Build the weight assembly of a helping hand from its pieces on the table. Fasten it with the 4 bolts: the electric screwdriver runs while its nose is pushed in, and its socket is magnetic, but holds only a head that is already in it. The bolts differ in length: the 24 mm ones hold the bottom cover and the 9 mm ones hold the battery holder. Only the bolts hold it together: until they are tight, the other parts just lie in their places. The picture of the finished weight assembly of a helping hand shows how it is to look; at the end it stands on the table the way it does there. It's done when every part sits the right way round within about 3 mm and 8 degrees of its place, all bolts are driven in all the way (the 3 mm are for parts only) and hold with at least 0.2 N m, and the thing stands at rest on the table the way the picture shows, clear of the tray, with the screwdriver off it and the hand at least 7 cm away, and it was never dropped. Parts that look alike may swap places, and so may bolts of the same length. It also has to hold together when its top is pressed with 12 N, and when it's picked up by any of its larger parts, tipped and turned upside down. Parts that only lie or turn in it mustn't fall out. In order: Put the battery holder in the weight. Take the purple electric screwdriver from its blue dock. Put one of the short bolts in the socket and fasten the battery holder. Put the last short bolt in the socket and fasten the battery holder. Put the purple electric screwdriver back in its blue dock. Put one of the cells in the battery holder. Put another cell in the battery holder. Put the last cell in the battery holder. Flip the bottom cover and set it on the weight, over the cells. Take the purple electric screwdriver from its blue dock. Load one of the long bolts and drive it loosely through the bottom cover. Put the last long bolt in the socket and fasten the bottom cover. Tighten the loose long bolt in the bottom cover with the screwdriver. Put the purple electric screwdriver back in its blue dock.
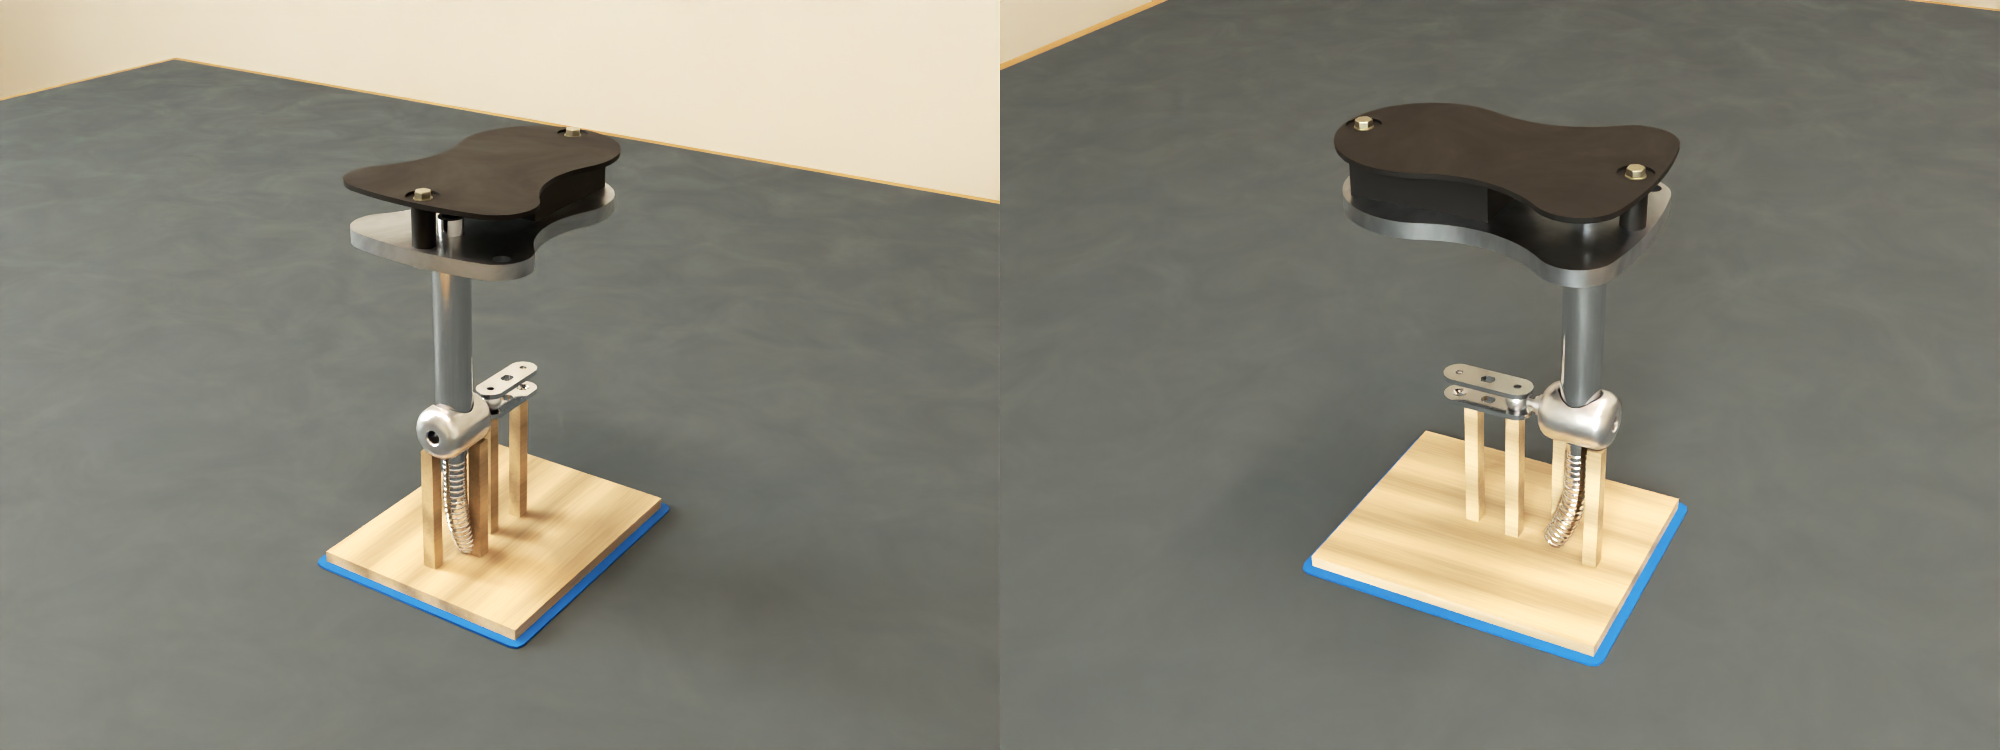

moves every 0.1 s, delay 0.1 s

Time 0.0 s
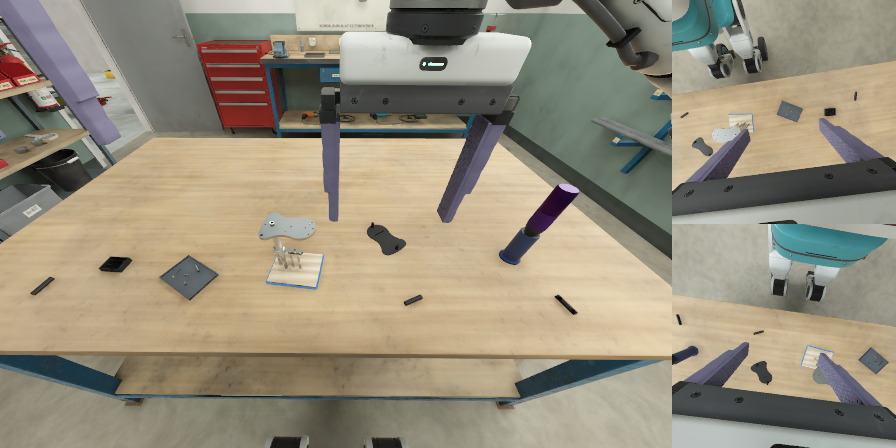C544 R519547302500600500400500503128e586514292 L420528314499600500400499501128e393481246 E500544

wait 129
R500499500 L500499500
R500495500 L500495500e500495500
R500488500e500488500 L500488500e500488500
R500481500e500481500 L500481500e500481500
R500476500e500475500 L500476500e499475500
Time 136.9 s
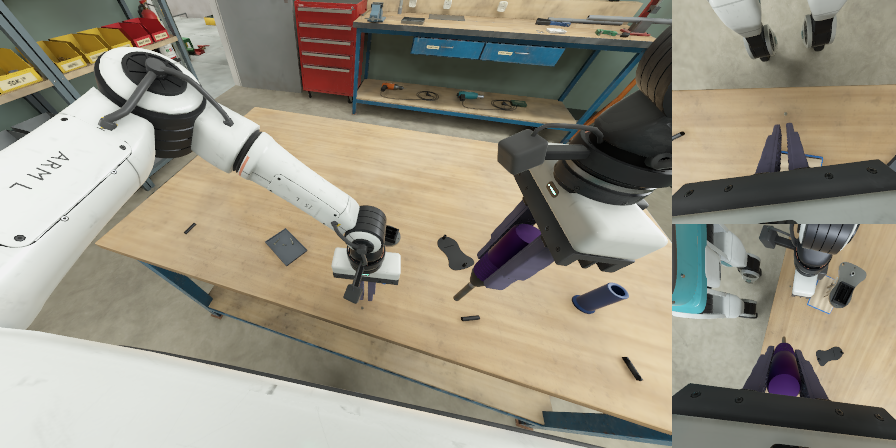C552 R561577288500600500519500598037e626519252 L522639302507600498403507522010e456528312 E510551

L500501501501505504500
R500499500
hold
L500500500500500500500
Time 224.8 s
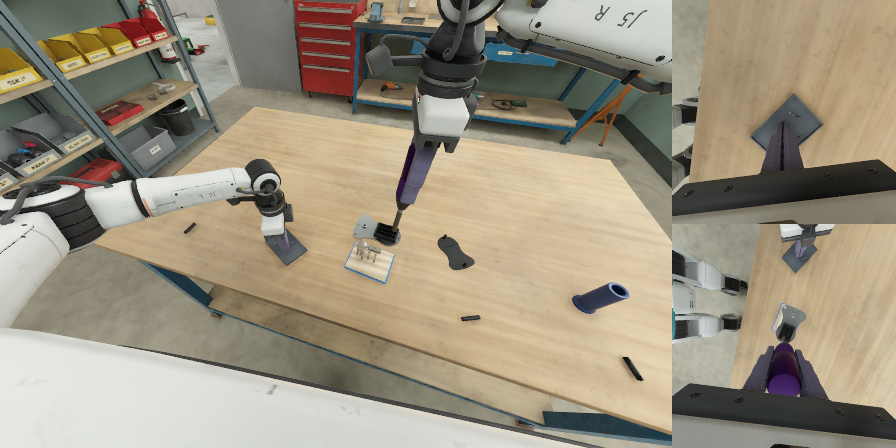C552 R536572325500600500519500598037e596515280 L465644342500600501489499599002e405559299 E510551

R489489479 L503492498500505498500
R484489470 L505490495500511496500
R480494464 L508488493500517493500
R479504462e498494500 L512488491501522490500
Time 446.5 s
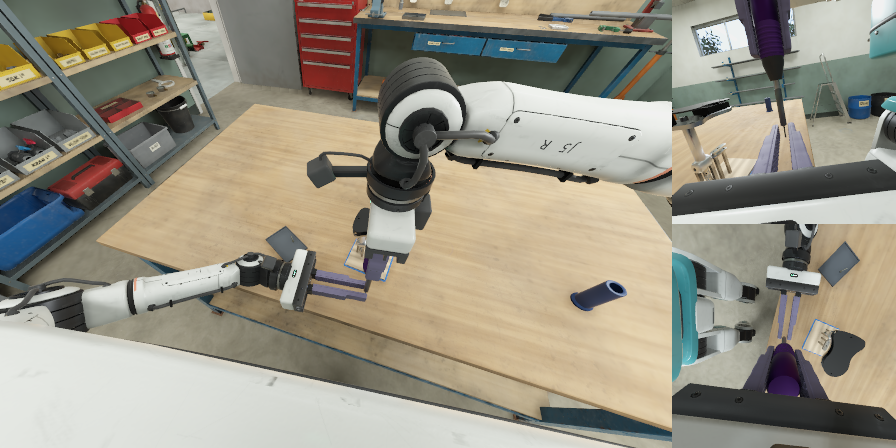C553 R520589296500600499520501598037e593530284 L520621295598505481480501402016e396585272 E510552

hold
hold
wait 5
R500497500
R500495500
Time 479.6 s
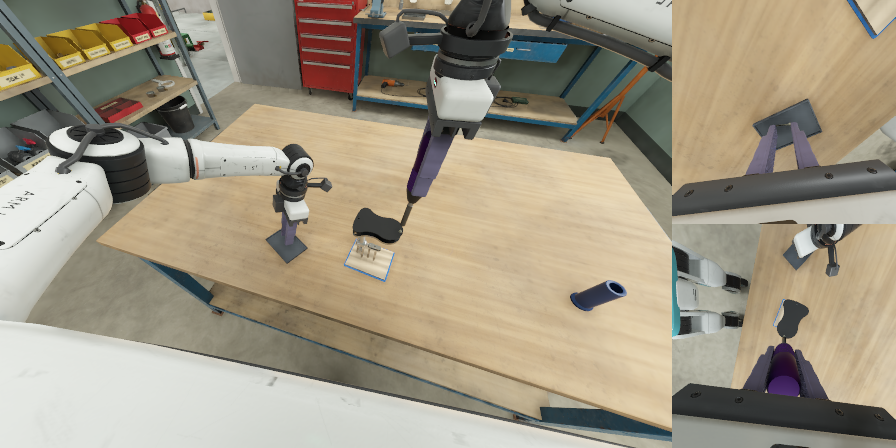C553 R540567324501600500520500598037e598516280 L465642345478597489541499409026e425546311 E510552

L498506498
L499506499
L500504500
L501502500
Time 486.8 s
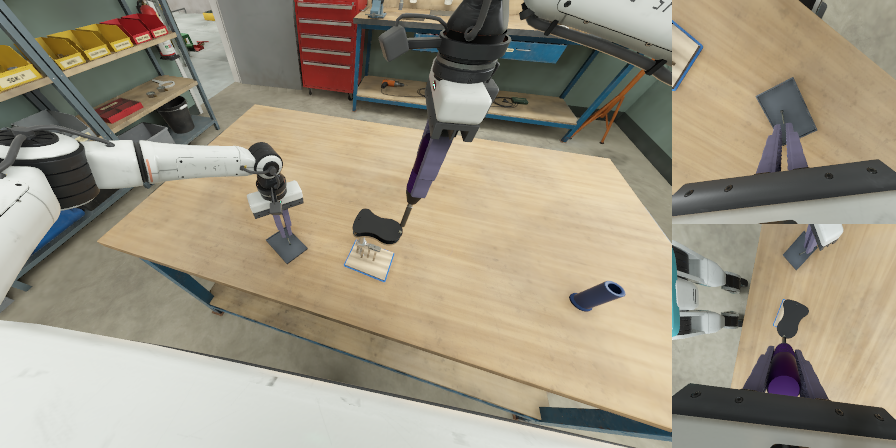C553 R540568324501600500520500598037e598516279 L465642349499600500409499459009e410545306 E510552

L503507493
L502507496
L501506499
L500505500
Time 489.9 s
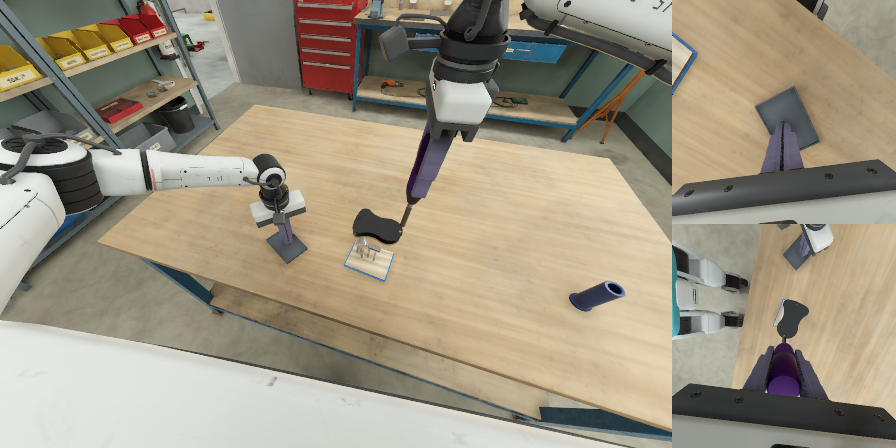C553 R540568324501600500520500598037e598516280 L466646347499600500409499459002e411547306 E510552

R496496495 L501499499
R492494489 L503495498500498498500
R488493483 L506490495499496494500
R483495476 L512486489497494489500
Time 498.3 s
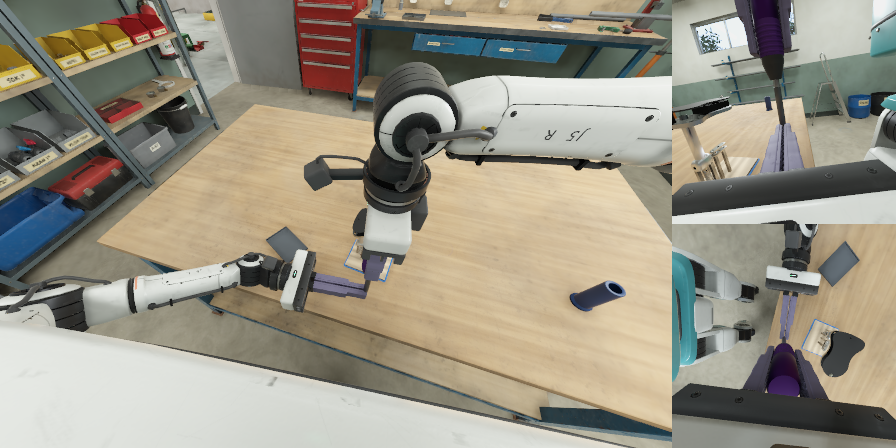C553 R519590296501600500519500598037e593523284 L520622296598506481480500402002e396585273 E510552

R500499500
hold
hold
hold
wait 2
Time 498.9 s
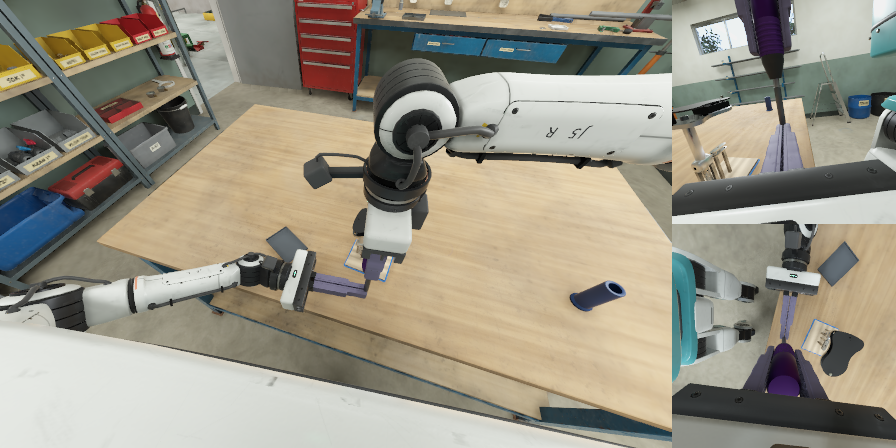C553 R519589296501600500520500598037e593522284 L520622296598505481481500402001e396585273 E510552

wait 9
L500499500500500500514
L500499500500500500510
hold
L500499500500500499500
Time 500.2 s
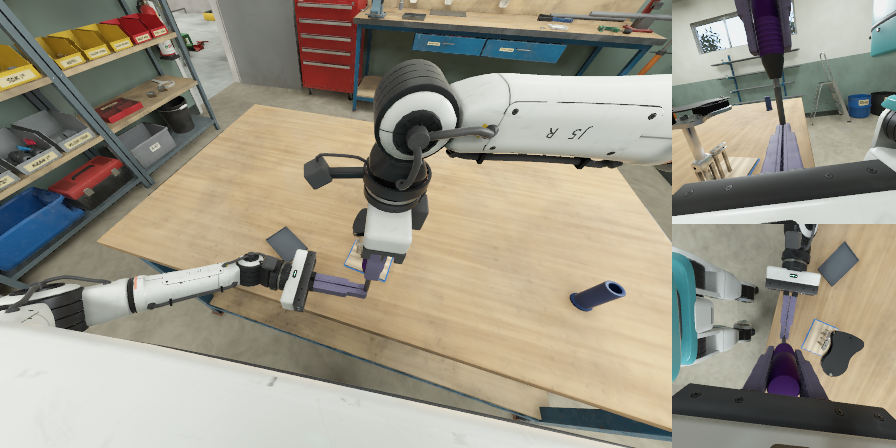C553 R519589296501600500520500598037e593522284 L520622296598506481481500402001e396585273 E510552

hold
hold
hold
hold
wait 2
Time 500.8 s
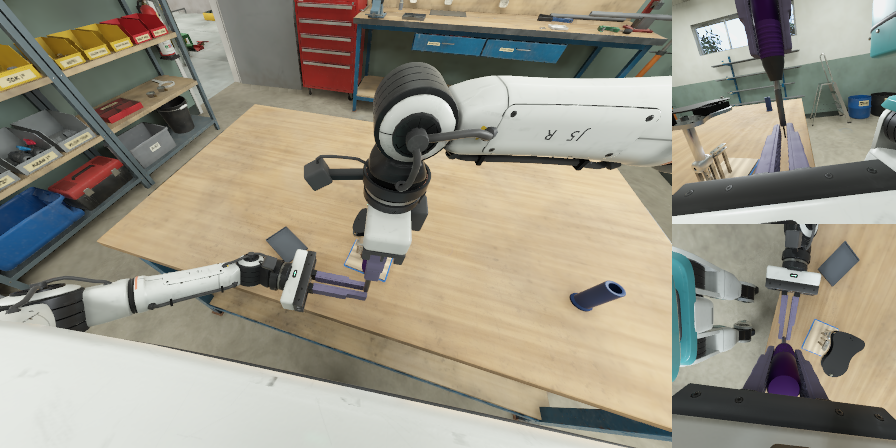C553 R519590296501600500520500598037e593522284 L520622296598505481481500402011e396585273 E510552

hold
R500498500
R500496500
R500493500
R500489500
R500485500
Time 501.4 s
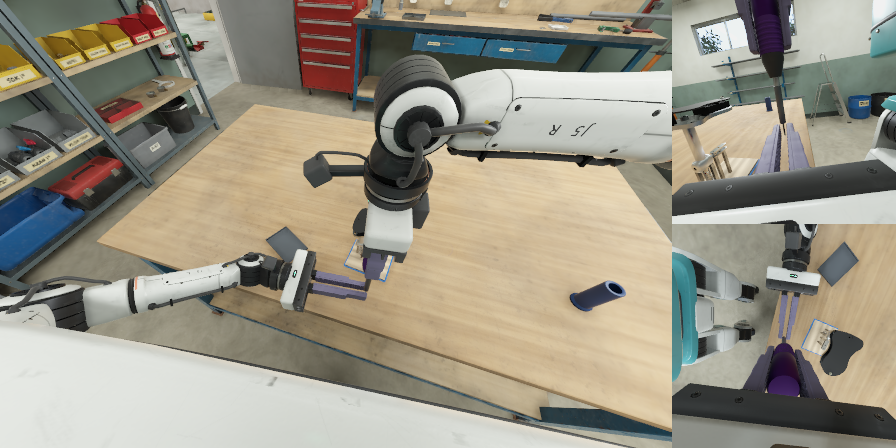C553 R520588296501600500519500598037e593522284 L520622296598505481481500402011e396585273 E510552

R500482500
R500482500
R499486500
R499492500
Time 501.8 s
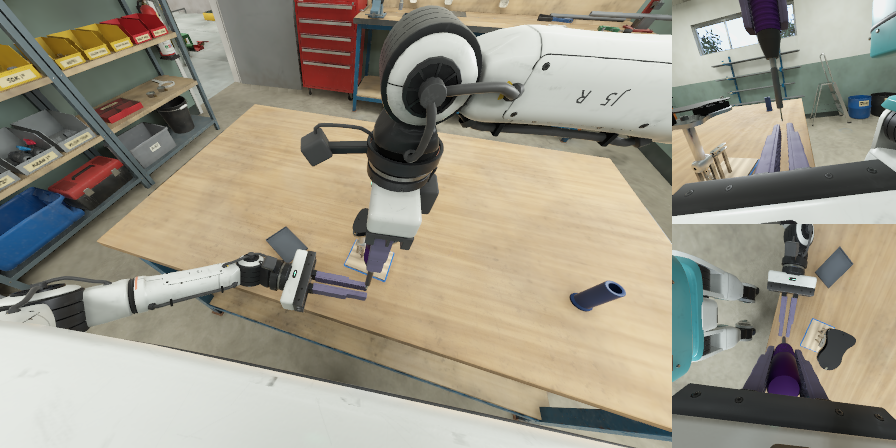C553 R519581296501600500520500598037e593519283 L520622296598505481481500402011e396585273 E510552

R500496500
hold
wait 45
R500498500
R500496503
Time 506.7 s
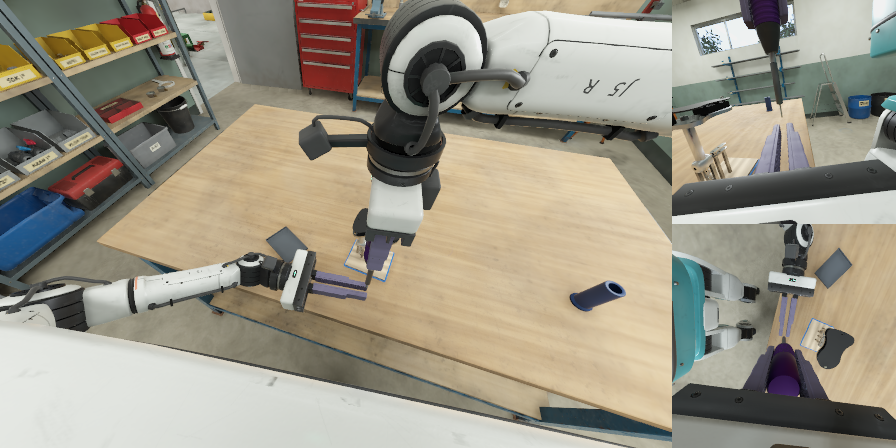C553 R519580296501600500520500598037e592518283 L520622296598505481481500402011e396585273 E510552

R500492507
R499486514
R498481522
R497477531
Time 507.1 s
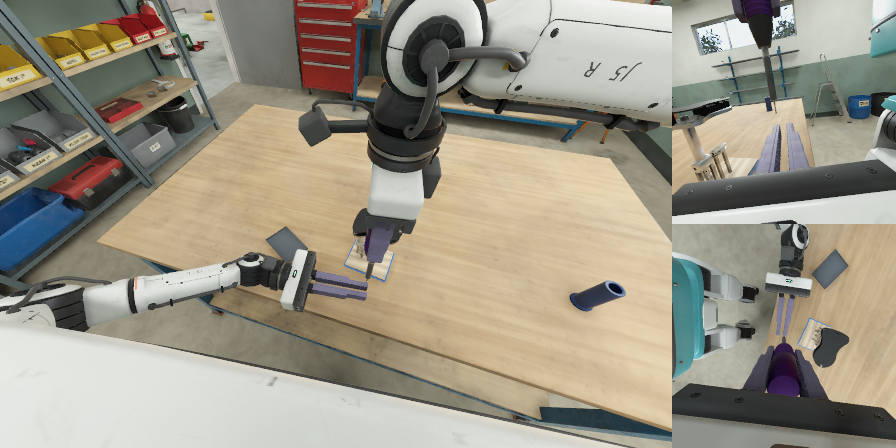C553 R519577299501600500520500598037e591516283 L520622296598505481481500402011e396585273 E510552

R497476539
R497480544
R496486547
R497493544
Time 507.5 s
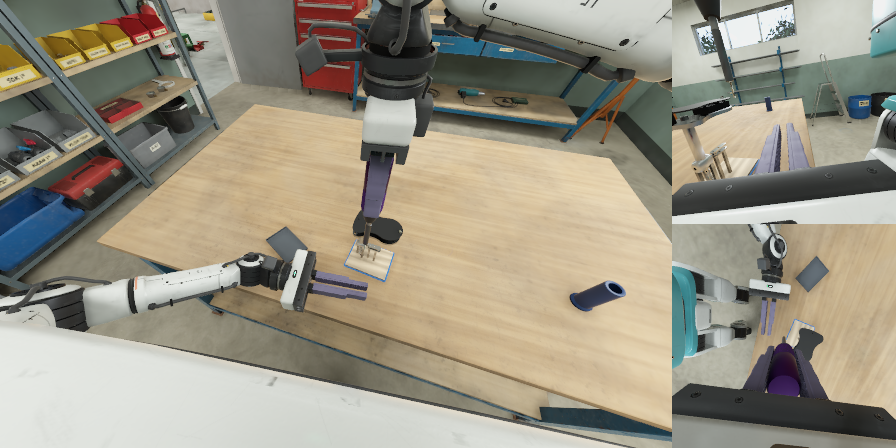C553 R518567316501600499520501598037e585513285 L520622296598505481481500402011e396585273 E510552

R499499538
R499502528
R499503518
R499502509
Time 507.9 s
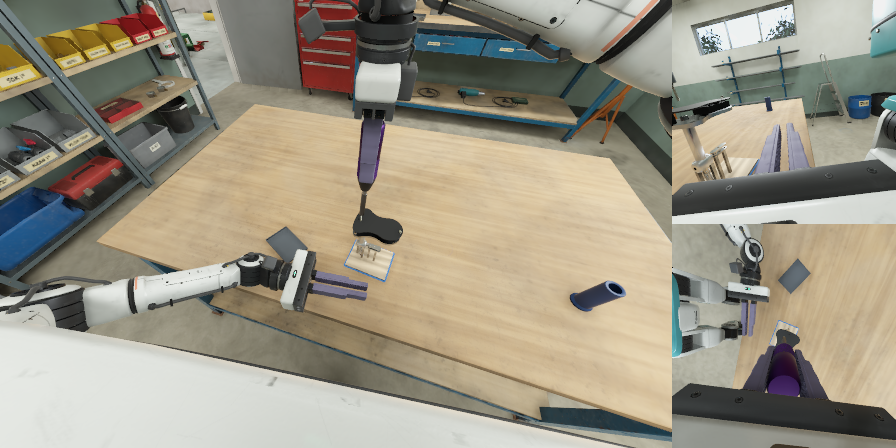C553 R518566332501600499520501598037e575514287 L520622296598505481481500402011e396585273 E510552

hold
hold
hold
R500499500
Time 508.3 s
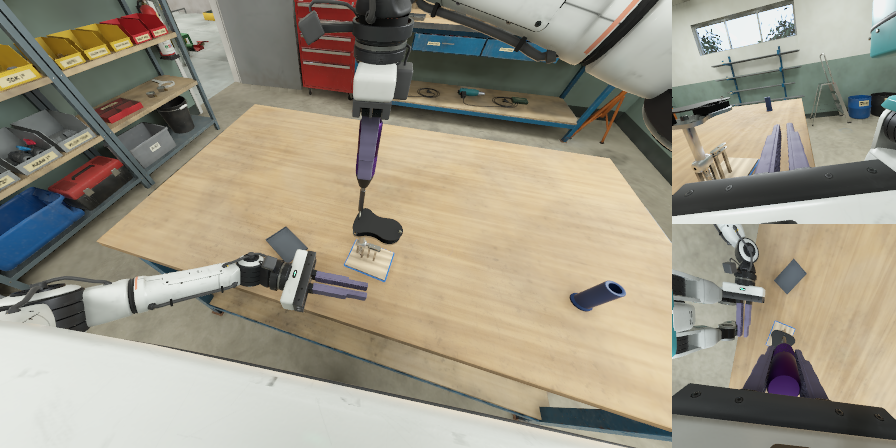C553 R518567335501600500520500598037e574514288 L520622296598505481481500402011e396585273 E510552

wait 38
R500499500
R500501500
R499503500
R499505501
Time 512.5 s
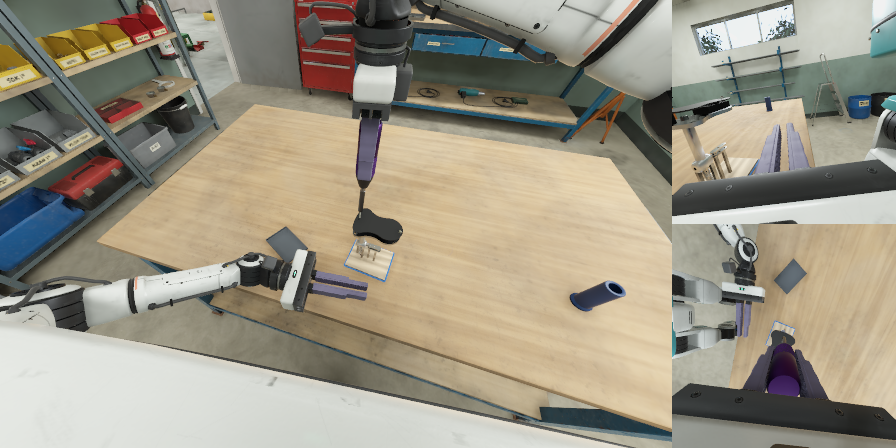C553 R517568335501600500520500598037e574514288 L520622296598505481481500402011e396585273 E510552

R499505501
R500504500
R500503500
hold
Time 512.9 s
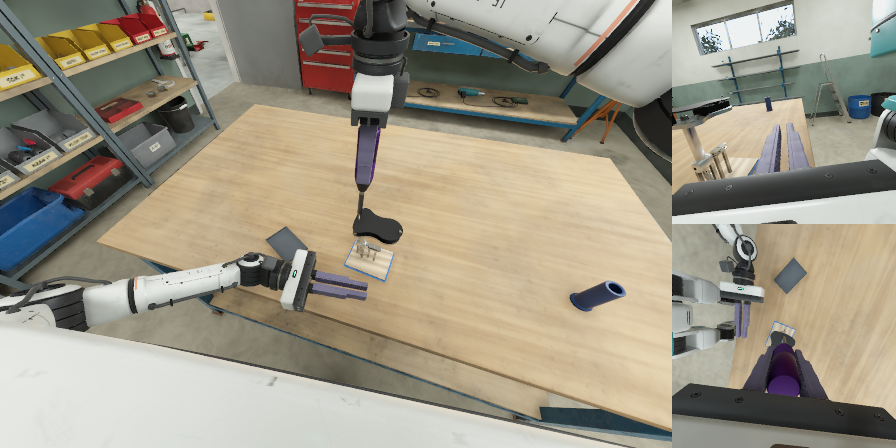C553 R517570335501600500519500598037e574516288 L520622296598505481481500402011e396585273 E510552

hold
R499499500
R499500499
hold
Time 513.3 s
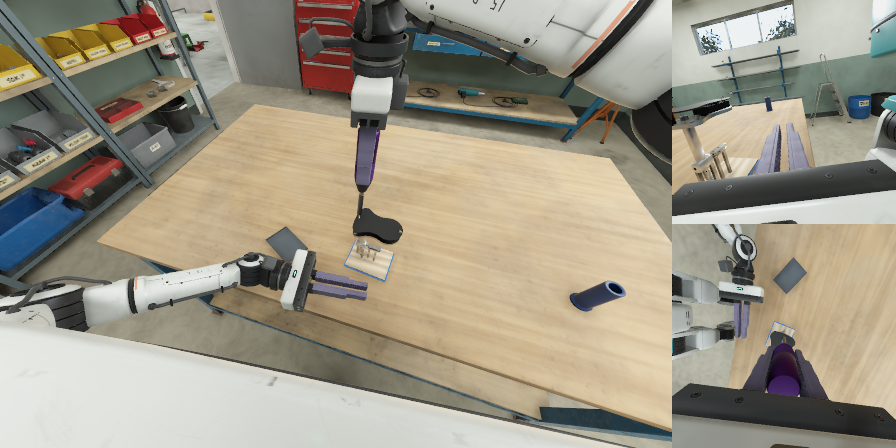C553 R517571335501600500520500598037e574516288 L520622296598505481481500402011e396585273 E510552

hold
R501499500
hold
hold
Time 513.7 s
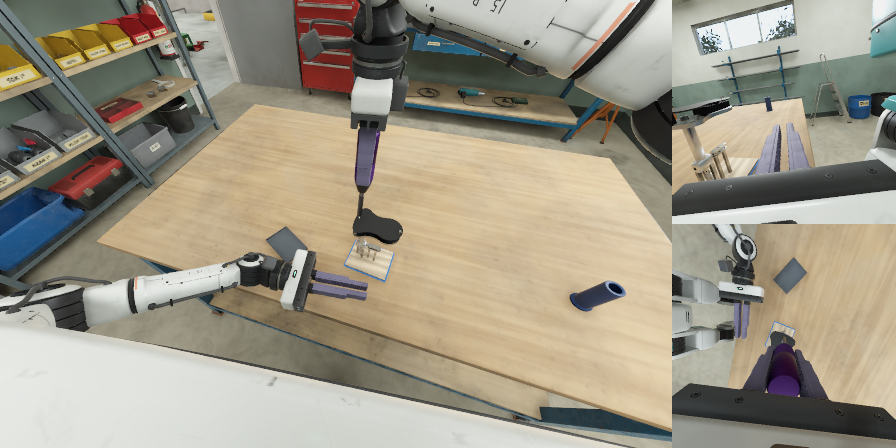C553 R517571335501600500520500598037e574516288 L520622296598505481481500402011e396585273 E510552

R500499500
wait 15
R500500500
R500502500
R500504499
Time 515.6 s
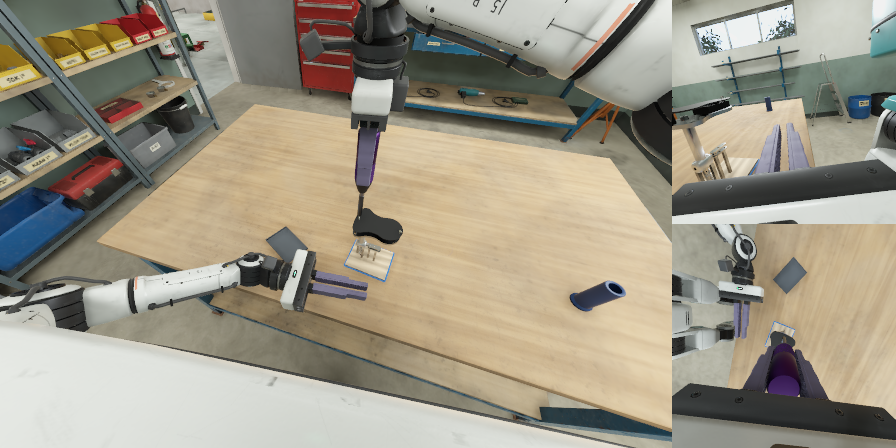C553 R517571335501600500520500598037e574516288 L520622296598505481481500402011e396585273 E510552

R500504499
R500503500
R500503500
R500503500
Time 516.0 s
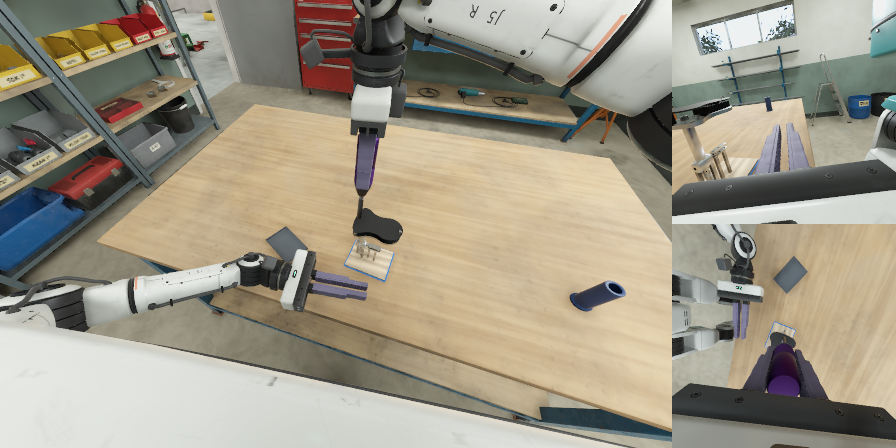C553 R517574335501600500520500598037e575517289 L520622296598505481481500402011e396585273 E510552

R500504500
hold
hold
R500503500
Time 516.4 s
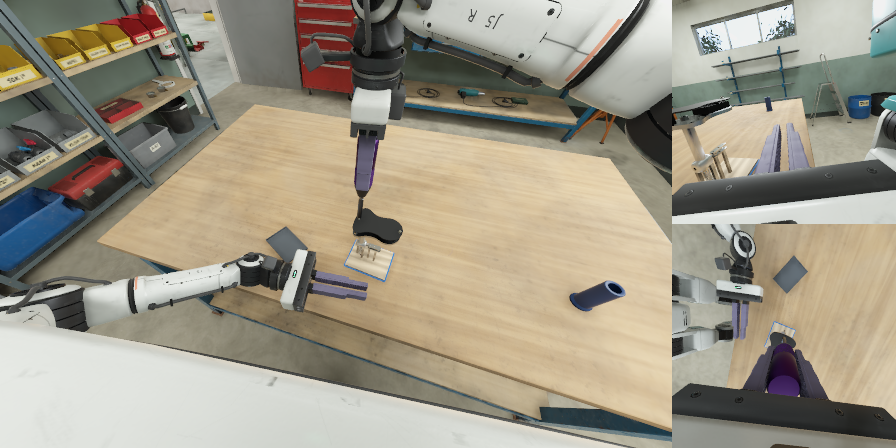C553 R517574335501600500520500598037e575518289 L520622296598505481481500402011e396585273 E510552

R499503500
hold
R500503500
hold
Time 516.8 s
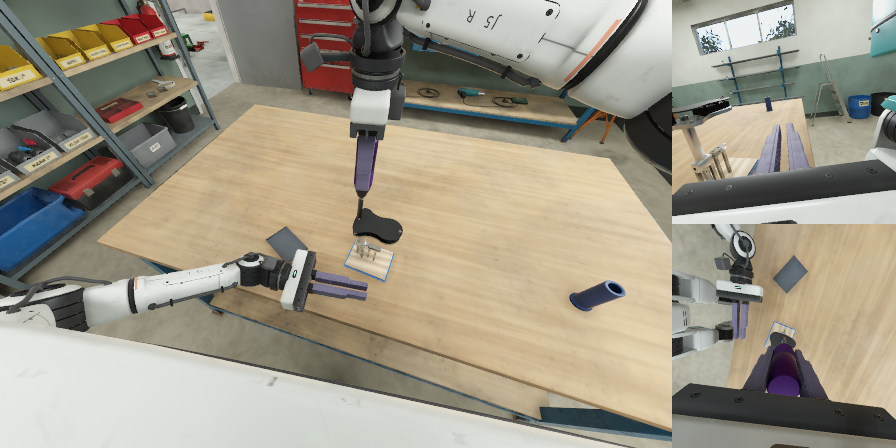C553 R517574335501600500520500598037e574518289 L520622296598505481481500402011e396585273 E510552

R501503499
R501503500
hold
R500503501
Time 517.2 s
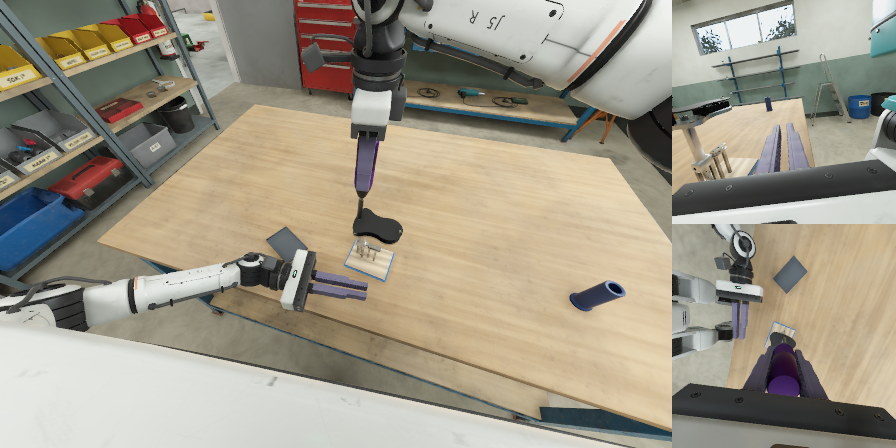C553 R517574335501600500520500598037e575518289 L520622296598505481481500402011e396585273 E510552

hold
hold
R500503500
R500504500
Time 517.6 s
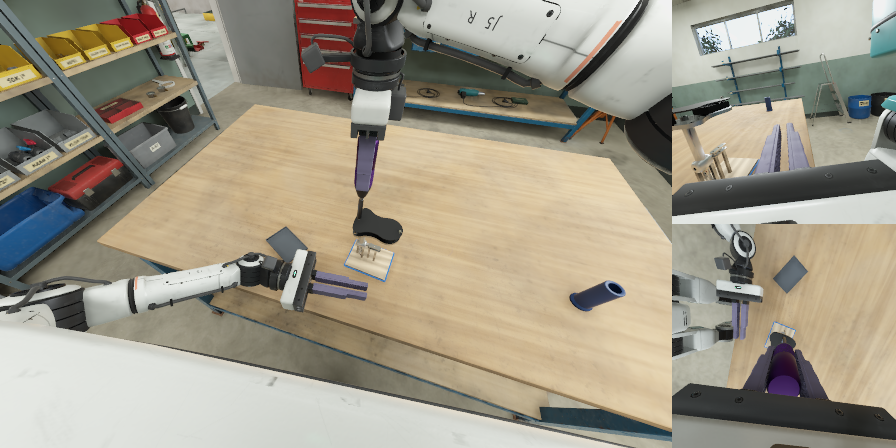C553 R517574335501600500519500598037e575518289 L520622296598505481481500402011e396585273 E510552

R500505500
hold
R500504500
R500505500
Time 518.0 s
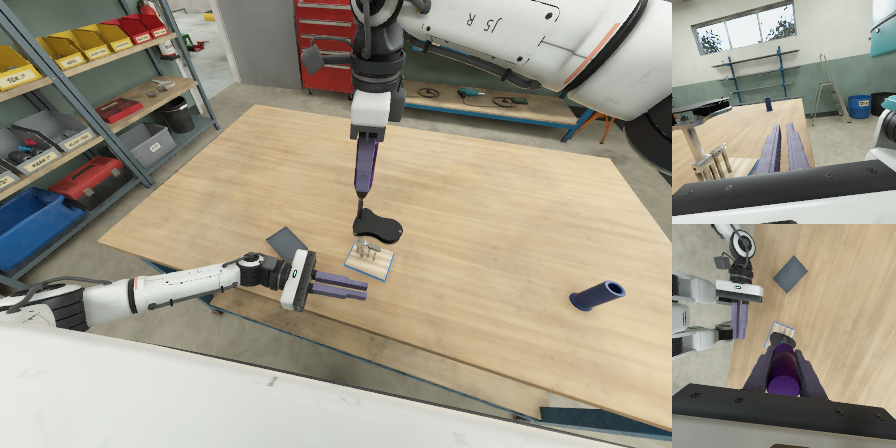C553 R517575335501600500520500598037e575518289 L520622296598505481481500402011e396585273 E510552

hold
hold
hold
R500505500
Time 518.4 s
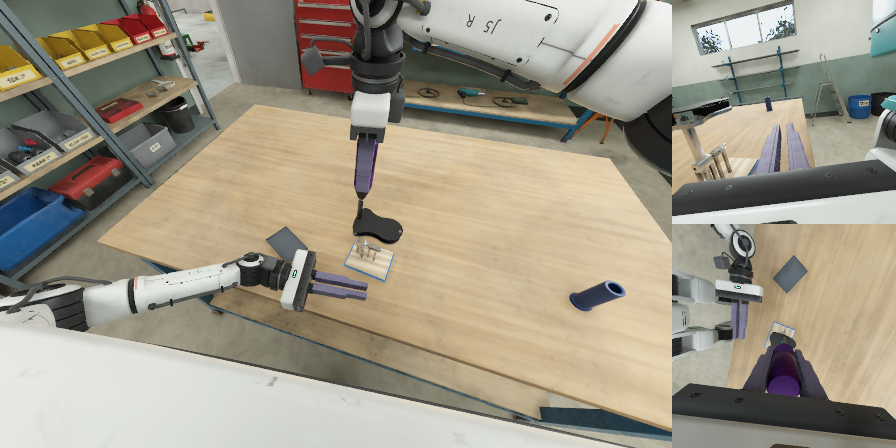C553 R517575335501600500520500598037e575518289 L520622296598505481481500402011e396585273 E510552

hold
hold
R500505500
hold
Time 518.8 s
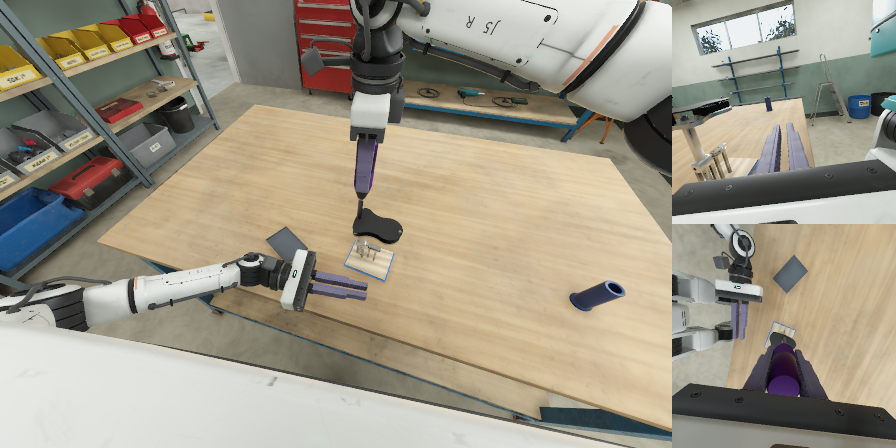C553 R517575335501600500520500598037e575518289 L520622296598505481481500402011e396585273 E510552

hold
hold
R501505500
hold
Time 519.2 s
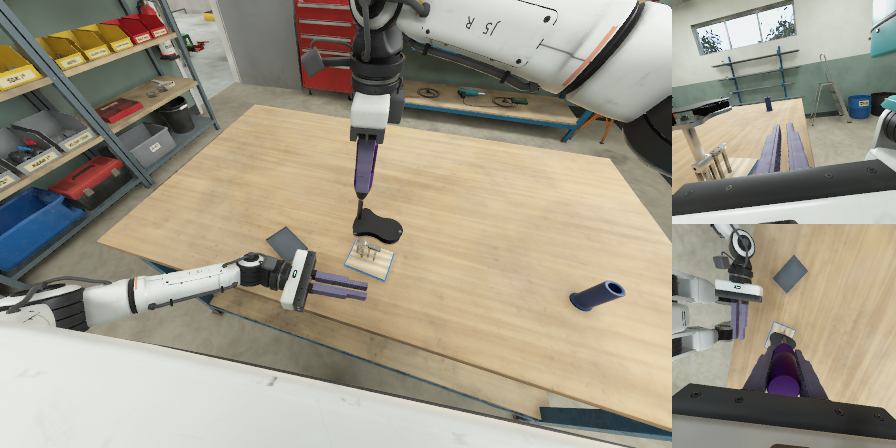C553 R517576335501600500520500598037e575518289 L520622296598505481481500402011e396585273 E510552

R500505500
R500505500
R500506500
hold
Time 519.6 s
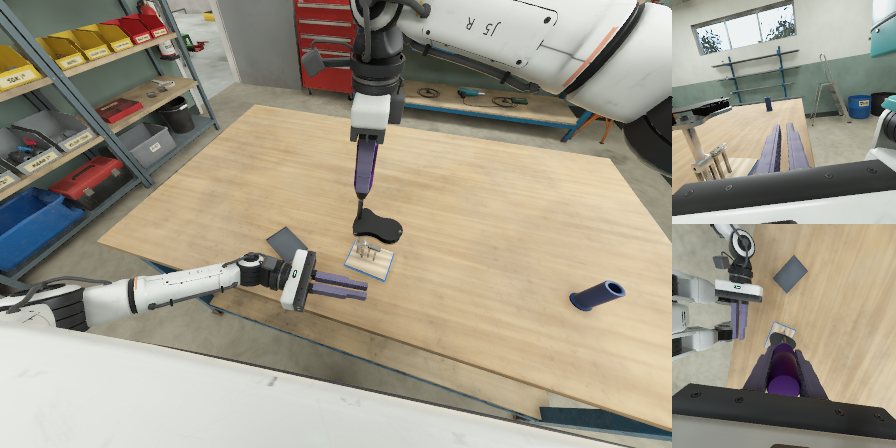C553 R517576335501600500520500598037e575519289 L520622296598505481481500402011e396585273 E510552

hold
R500506500
hold
R500506500
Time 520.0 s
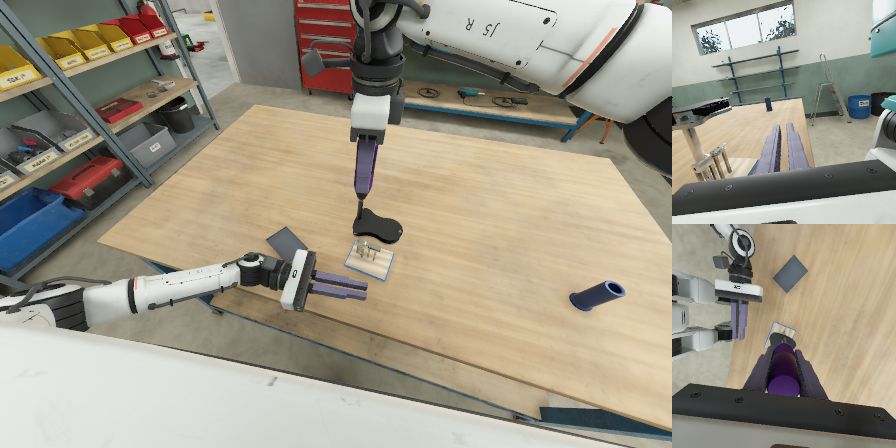C553 R517576335501600500520500598037e575519289 L520622296598505481481500402011e396585273 E510552

hold
R500506500
hold
R500506500
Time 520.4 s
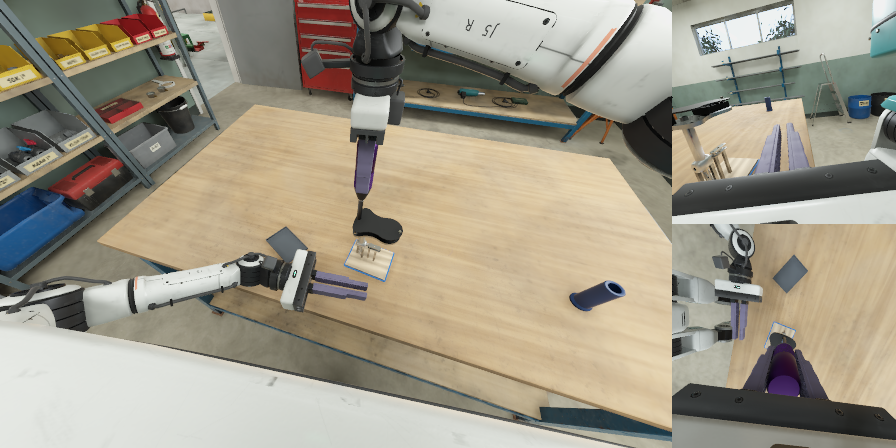C553 R517576335501600500520500598037e575519289 L520622296598505481481500402011e396585273 E510552

hold
R500506500
hold
hold
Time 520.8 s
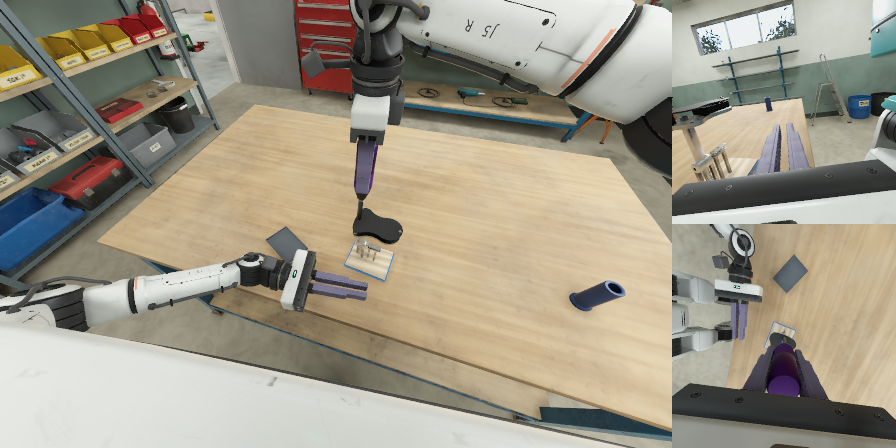C553 R517576335501600500520500598037e575519289 L520622296598505481481500402011e396585273 E510552

hold
hold
hold
hold
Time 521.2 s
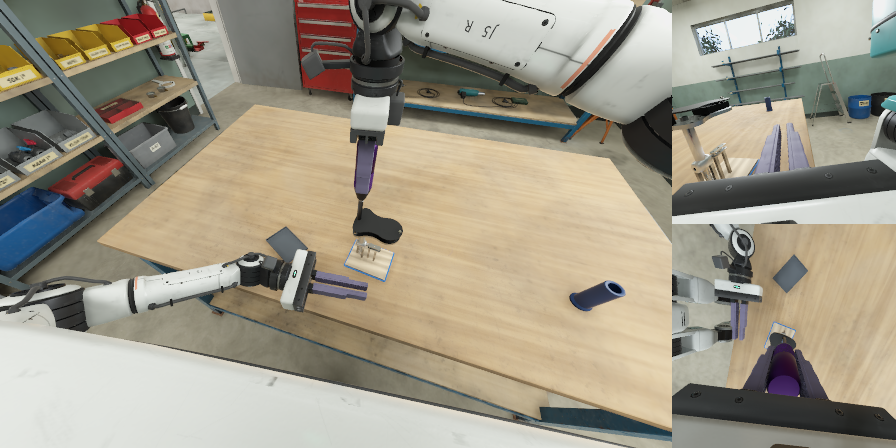C553 R517576335501600500520500598037e575519289 L520622296598505481481500402011e396585273 E510552

hold
hold
hold
hold
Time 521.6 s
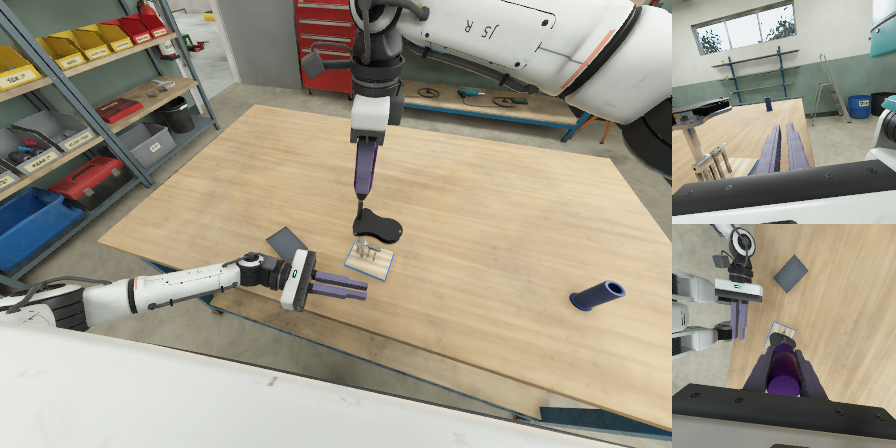C553 R517576335501600500519500598037e575519289 L520622296598505481481500402011e396585273 E510552

hold
hold
hold
hold
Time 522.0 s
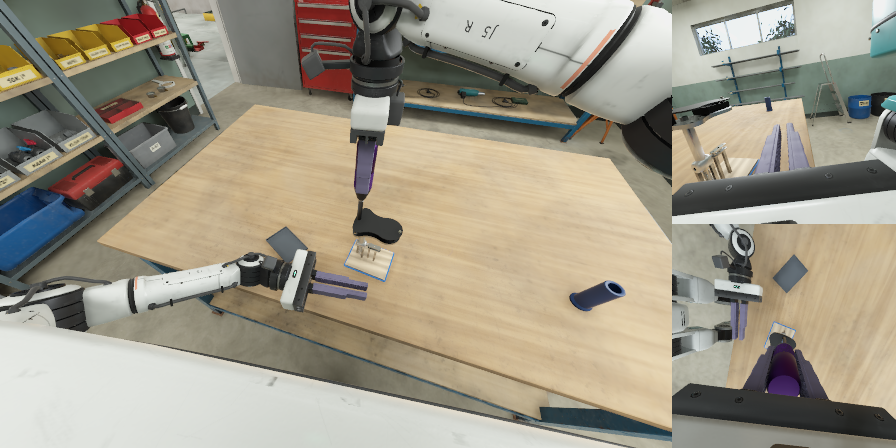C553 R517576335501600500520500598037e575519289 L520622296598505481481500402011e396585273 E510552

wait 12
R500504500
R500503500
R500500500
R500498500
R501493499
R502488498
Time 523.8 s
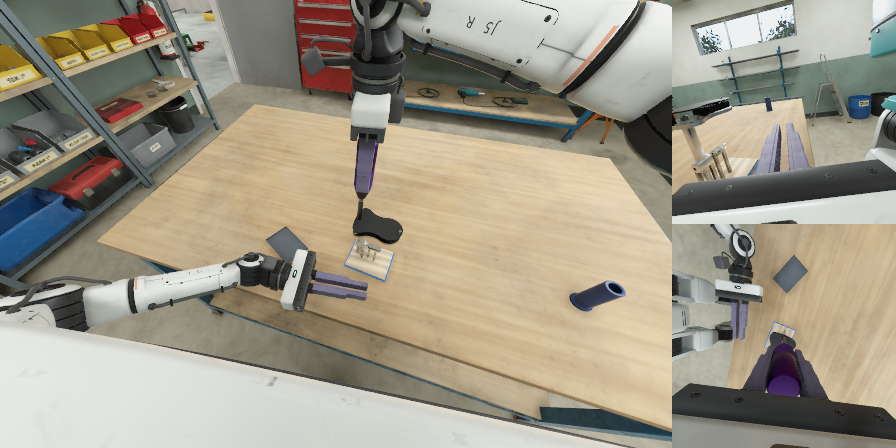C553 R517575335501600500520500598037e575518289 L520622296598505481481500402011e396585273 E510552

R509482495
R517482493
R527488489
R534495485
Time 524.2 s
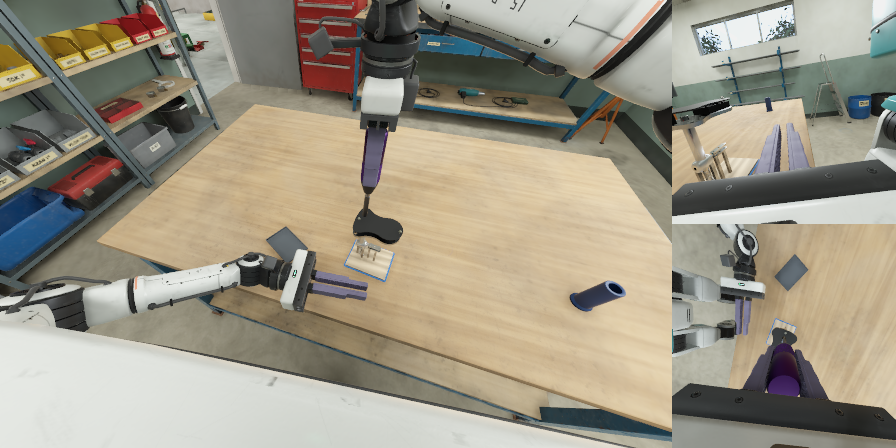C553 R521570333501600500520500598037e579516287 L520622296598505481481500402011e396585273 E510552

R535501485e535500487
R532505487
R524505490
R515504493
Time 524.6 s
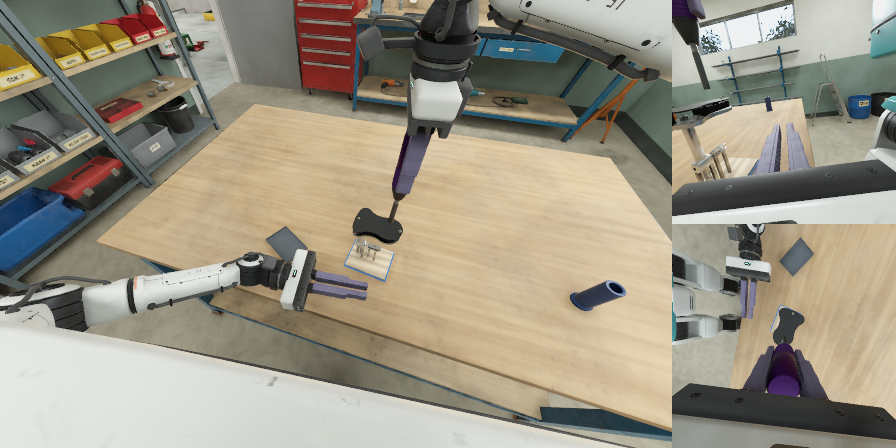C553 R536569327501600500520500598037e594515282 L520622296598505481481500402011e396585273 E510552

R507502496
hold
hold
R500499500
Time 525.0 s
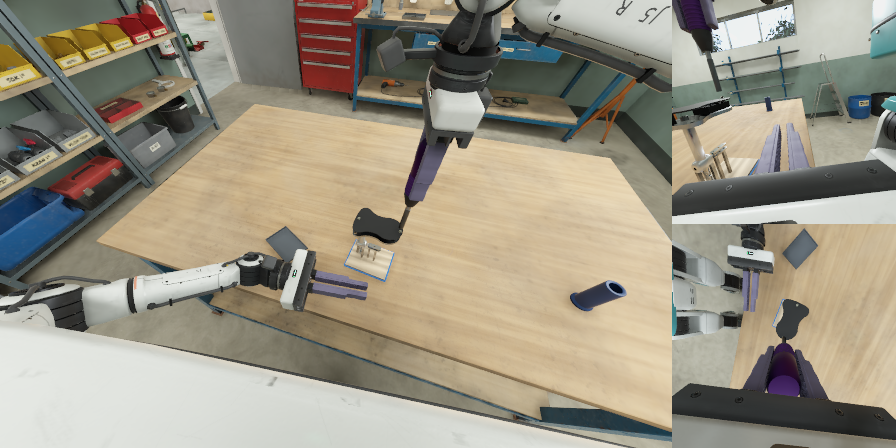C553 R540571325501600500520500598037e598517280 L520622296598505481481500402011e396585273 E510552

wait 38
R500500500
R500502499
R501504499
R501503499
